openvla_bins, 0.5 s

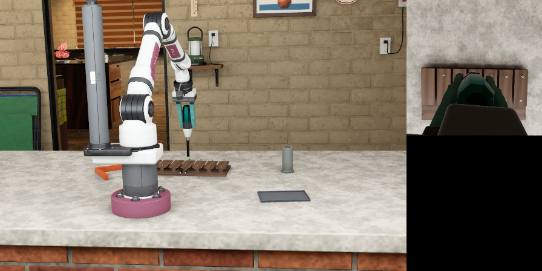R -58 -42 2010, 9 89 45, 97 3 -24, 33. Camera 487, -2 -98 -18

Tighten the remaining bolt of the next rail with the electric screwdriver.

130 134 126 128 112 124 1
